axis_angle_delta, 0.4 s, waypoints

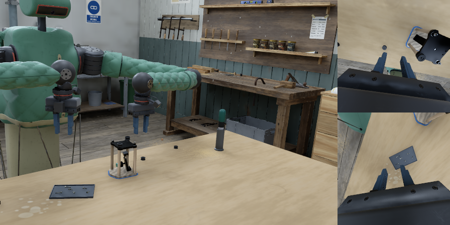R 579 -118 973, 0 0 -100, 70 71 0, 36. L 557 235 915, 0 0 -100, 0 -100 0, 38. Camera 1699 -583 1344, -74 63 -24, 64 77 5

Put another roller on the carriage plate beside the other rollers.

right position: 0.1 0.0 -0.1
left position: -1.1 4.2 -9.2; rotation: -0.78 0.63 -0.03 0.1
